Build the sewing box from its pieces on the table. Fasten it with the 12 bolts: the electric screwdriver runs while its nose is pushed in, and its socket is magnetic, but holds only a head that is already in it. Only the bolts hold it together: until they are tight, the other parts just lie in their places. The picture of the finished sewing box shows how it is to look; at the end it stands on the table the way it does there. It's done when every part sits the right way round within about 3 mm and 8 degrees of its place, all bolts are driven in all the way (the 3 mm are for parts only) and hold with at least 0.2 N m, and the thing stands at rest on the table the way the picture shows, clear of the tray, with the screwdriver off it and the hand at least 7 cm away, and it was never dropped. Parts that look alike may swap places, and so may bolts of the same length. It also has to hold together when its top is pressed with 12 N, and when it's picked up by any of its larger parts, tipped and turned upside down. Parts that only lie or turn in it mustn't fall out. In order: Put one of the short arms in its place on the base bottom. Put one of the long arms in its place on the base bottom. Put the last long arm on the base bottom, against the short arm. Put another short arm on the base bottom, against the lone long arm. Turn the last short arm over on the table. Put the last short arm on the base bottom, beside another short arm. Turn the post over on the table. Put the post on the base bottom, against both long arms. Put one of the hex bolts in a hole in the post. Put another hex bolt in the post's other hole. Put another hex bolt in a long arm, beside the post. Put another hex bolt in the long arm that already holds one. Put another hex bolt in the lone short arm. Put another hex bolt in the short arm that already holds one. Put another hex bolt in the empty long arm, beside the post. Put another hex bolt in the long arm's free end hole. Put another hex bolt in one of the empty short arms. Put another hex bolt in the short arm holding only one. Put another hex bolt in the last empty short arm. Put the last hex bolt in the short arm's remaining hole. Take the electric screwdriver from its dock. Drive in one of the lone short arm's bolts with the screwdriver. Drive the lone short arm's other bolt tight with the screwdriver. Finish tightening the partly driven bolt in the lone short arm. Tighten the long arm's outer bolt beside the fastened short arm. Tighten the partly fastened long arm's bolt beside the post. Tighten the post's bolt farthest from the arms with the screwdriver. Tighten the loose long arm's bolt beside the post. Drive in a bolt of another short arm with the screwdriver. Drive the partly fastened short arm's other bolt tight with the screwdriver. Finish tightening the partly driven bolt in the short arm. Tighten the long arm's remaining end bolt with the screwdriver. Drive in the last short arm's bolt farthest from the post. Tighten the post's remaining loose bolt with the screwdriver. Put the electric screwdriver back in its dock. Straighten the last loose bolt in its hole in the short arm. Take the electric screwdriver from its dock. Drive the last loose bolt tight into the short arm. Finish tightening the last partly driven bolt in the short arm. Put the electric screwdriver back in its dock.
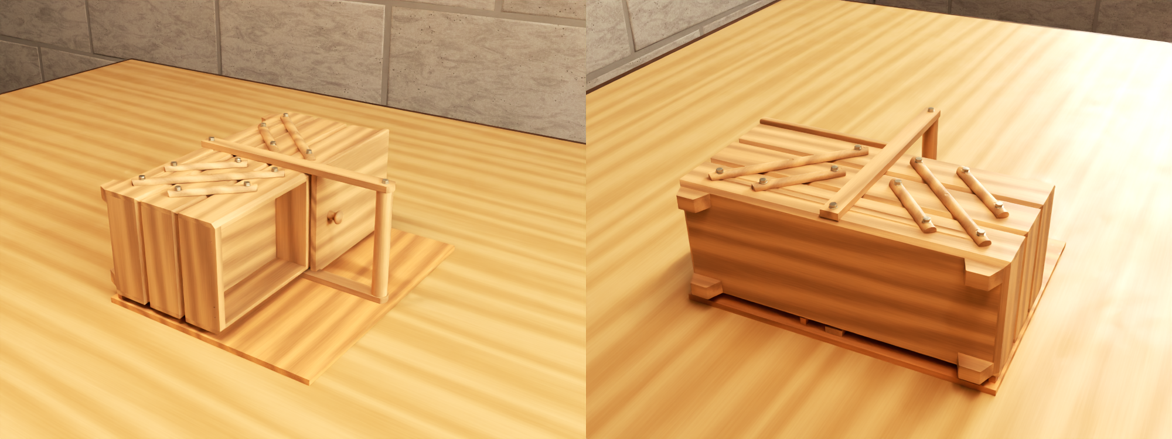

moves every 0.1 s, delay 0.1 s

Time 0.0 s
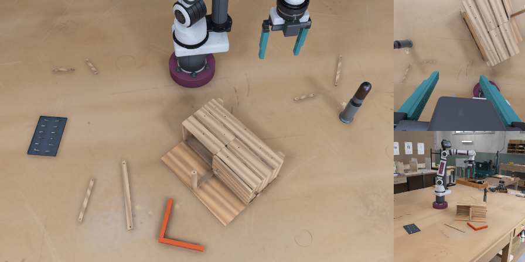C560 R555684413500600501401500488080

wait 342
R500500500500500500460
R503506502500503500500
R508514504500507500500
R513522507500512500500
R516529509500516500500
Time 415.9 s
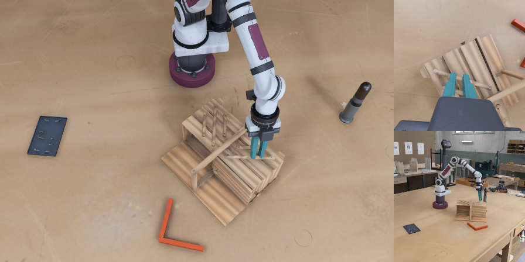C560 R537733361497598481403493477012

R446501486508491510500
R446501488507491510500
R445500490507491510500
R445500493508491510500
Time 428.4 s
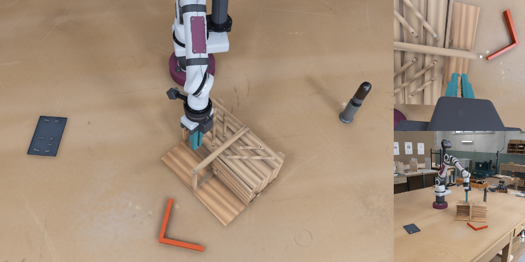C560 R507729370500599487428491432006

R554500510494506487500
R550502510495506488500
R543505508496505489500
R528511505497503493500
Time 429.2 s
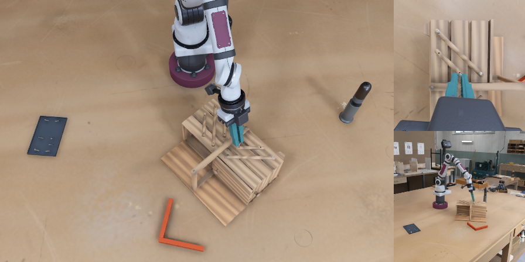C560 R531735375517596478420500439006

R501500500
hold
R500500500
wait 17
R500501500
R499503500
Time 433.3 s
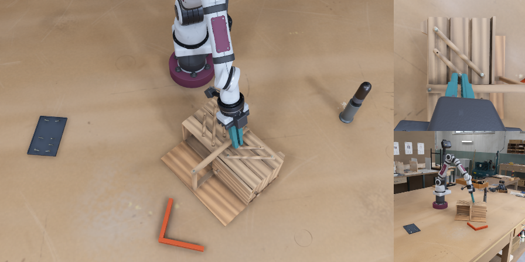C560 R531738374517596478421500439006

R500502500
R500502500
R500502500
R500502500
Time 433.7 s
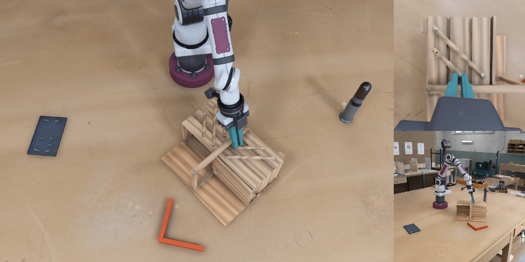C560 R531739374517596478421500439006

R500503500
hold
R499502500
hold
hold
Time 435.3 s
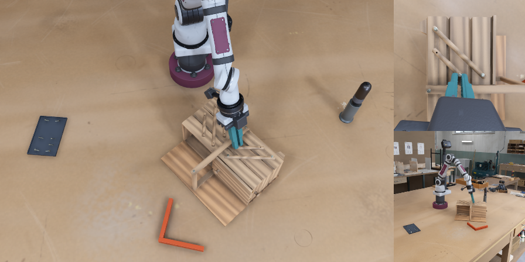C560 R531739374518596477420500440011

hold
hold
R500499500
hold
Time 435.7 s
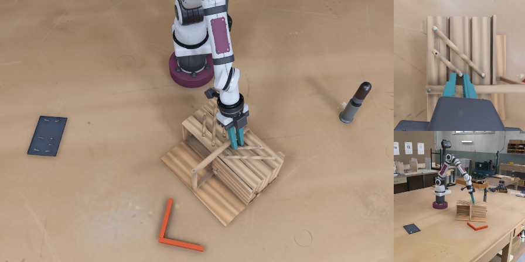C560 R531739374517596477420500440012

hold
hold
hold
hold
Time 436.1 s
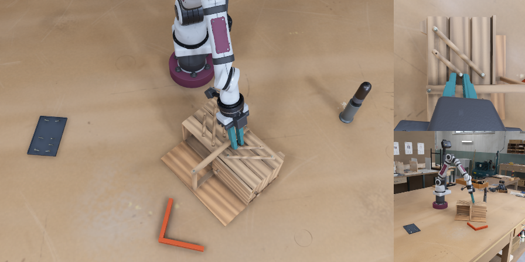C560 R531739374517596477420500440012

hold
hold
hold
hold
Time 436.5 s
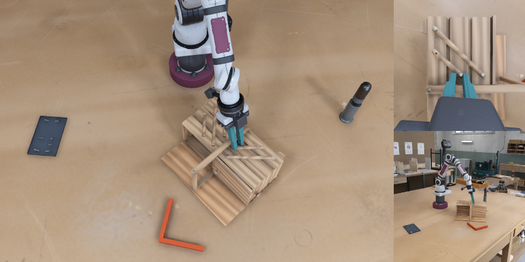C560 R531739374517596477420500440012

hold
hold
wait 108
R500497500
R499491500
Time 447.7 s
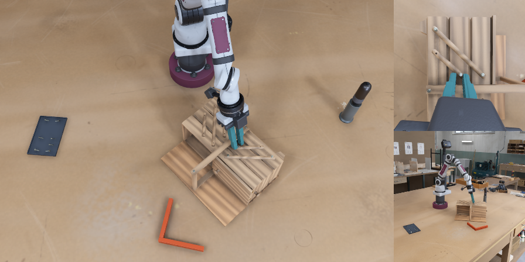C560 R531739374517596477420500440012

R492486499501499502500
R481485498502497504500
R467489496504496507500
R454496495506495511500
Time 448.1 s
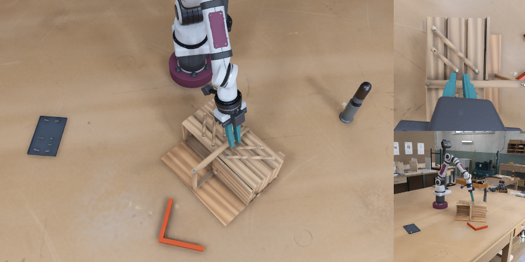C560 R525733374514597480422498438012

R446500495506494513500
R444501495506493513500
R442501497507493514500
R442500500507493514500
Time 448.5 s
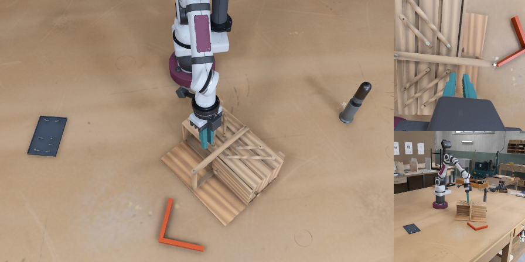C560 R502732371499599489429492430012

R442500504506493514500
R443501507506494514500
R443500509507494514500
R443499511507493514500
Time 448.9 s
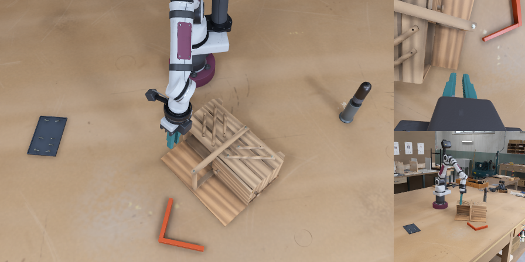C560 R478733373482598498439487422012

R444499513506493514500
R445500514506493514500
R445500515507493514500
R445499515507493514500
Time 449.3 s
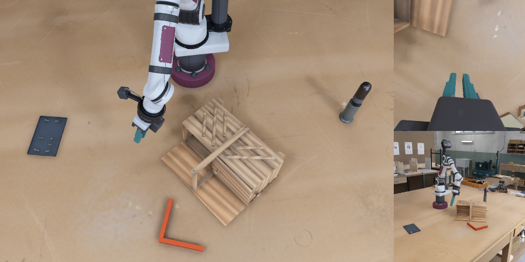C560 R456732378466594503449484416012

R445499516507494514500
R446499517507494514500
R447502518507493514500
R448506520507492514500
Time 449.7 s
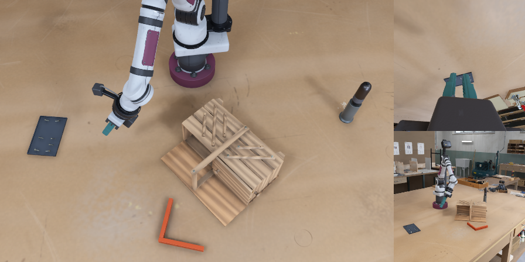C560 R430732386447584508462485409012

R451511521507492514500
R455516523507493514500
R459520524506493513500
R463523523506493512500
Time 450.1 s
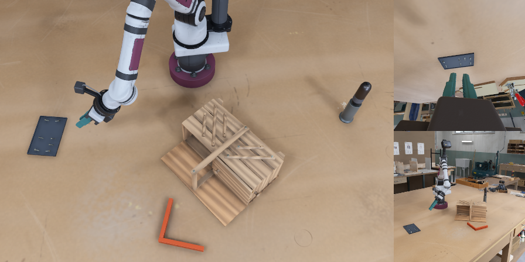C560 R409737395431571510474488404012

R467525523506493512500
R469526523506494512500
R470528524506494512500
R469530525506493512500
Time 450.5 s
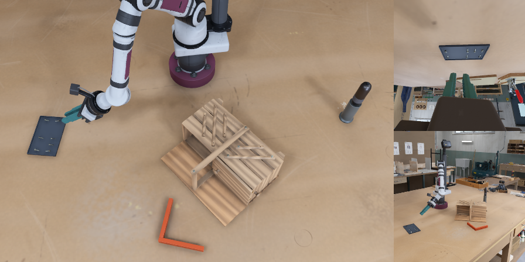C560 R394748405419558508485493401012

R471530523505493511500
R474530520505494509500
R482528514503496507500
R492525507501498504500
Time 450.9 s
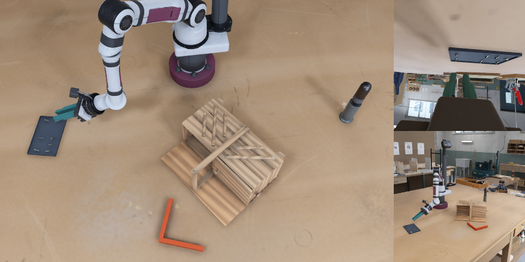C560 R381760415411544505494499400012

R498518503
hold
hold
hold
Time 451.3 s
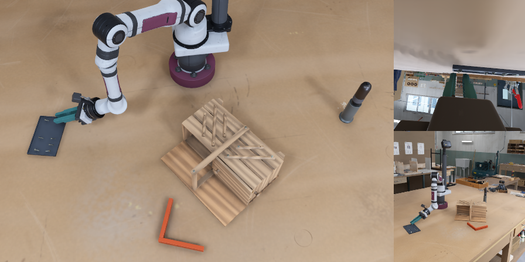C560 R380766416409542504495500400012

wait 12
R500501500
R500504499501498500500
R499505499
R498503498500501500500
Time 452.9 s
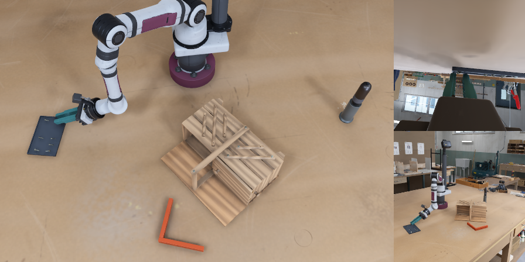C560 R380768415409542503497501400012

R499500497500505500500
R500499497500508500500
R500500498500508500500
R499500498500509500500
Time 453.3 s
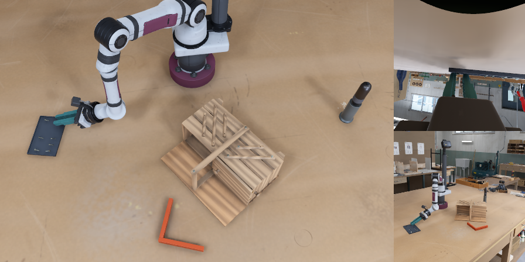C560 R380768414410542511488500401012

R499500498500510500500
R499500497500511500500
R499499498500510500500
R500500499500506500500
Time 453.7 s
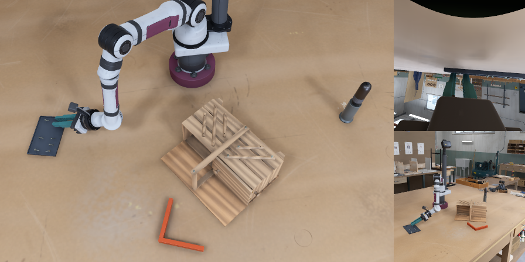C560 R379768414413542525472500404012

hold
R500500500
hold
hold
hold
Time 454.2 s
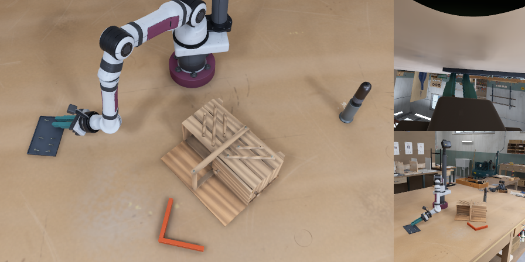C560 R379768413413542527471500404012

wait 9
R501500501500501500500
R502500502500502500500
R501502502
R500504501
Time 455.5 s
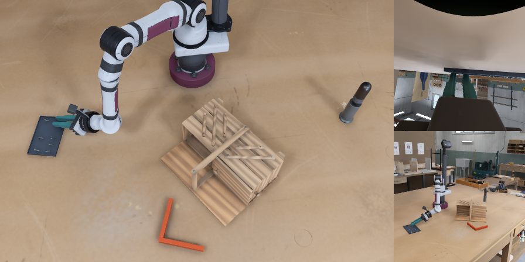C560 R380768414414542528469500405012

R500503500
hold
hold
R500501500500500499496
hold
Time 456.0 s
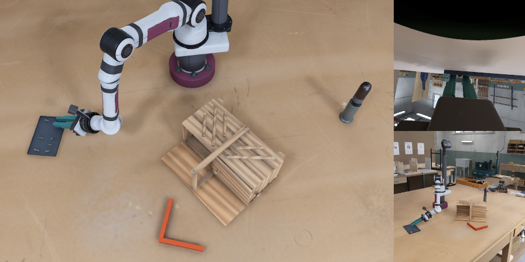C560 R380769414414542528469500405012

R500501500500500500496
R500501500500500500497
hold
hold
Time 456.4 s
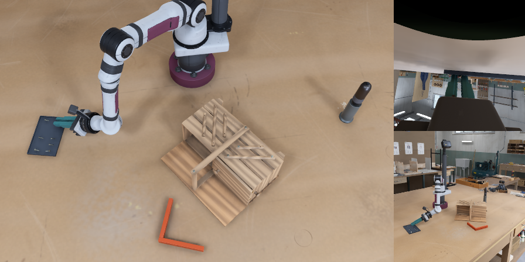C560 R380768414414542528469500405006

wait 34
R500500501
R500495501
R501488499
R506480495498501498500
R512474490497503497500
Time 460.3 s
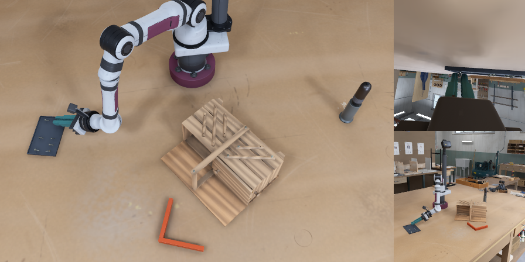C560 R381765414414543528469500405006

R521471483495505495500
R528470476493506493500
R531470473492506492500
R531470472491507492500
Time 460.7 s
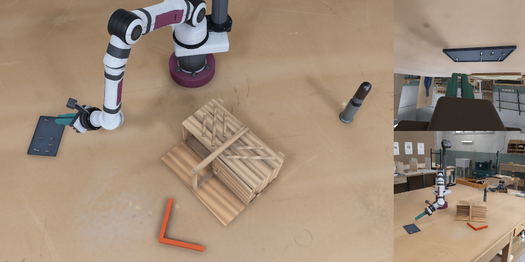C560 R391752405420552529462495407006

R532469473491507492500
R533468473492507491500
R534471474492507491500
R537474474491507491500
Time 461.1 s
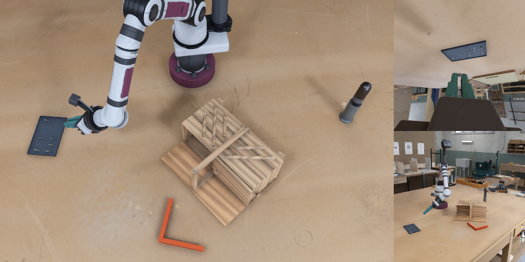C560 R403741395429564529454489412006

R540478475491507491500
R543482475491507491500
R547487477491507491500
R550492480491507490500
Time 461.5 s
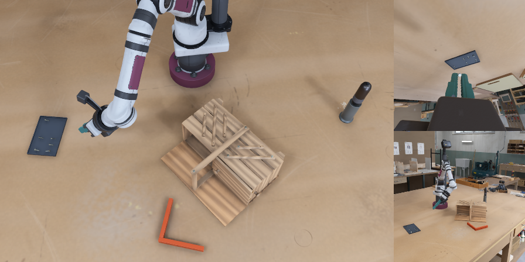C560 R420731384440576526444484419006

R551496482491507490500
R552499484491507491500
R553501485492506491500
R554502486492506490500
